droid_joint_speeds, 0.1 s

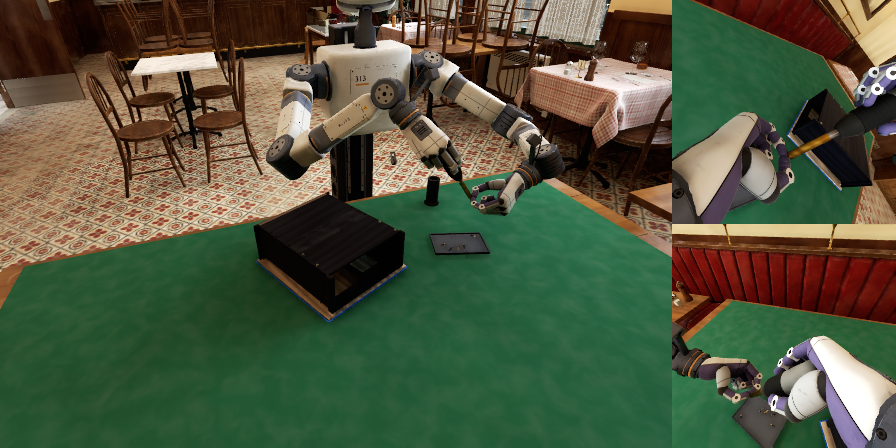R joints 67 22 -46 99 52 -81 71, 612 9 1033, -3 58 -81, 100 -1 -4, 26, tips 16 22 124, 24 62 125, 6 64 125, -10 43 56, -22 42 51. L joints 60 36 -58 69 122 -64 22, 605 82 913, -53 -79 -30, -84 44 33, 0, tips 18 -39 106, 20 -52 108, 7 -45 64, -10 -42 58, -22 -42 53. Torso joints 621. Base. Camera 1361 -492 1441, -80 22 -55, 29 96 -4

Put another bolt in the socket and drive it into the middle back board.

[0.01, -0.01, -0.01, 0.01, -0.01, -0.02, 0.02, 0.88, 0.000, 0.000, 0.000, 0.000, 0.000, 0.000, 0.000, 0.000, 0.000, 0.000, 0.000, 0.000, 0.000, 0.000, 0.000, -0.01, 0.02, 0.01, 0.02, 0.01, 0.00, 0.00, 0.99, 0.000, 0.000, 0.000, 0.000, 0.000, 0.000, 0.000, 0.000, 0.000, 0.000, 0.000, 0.000, 0.000, 0.000, 0.000, 0.000, 0.000, 0.000, 0.00]
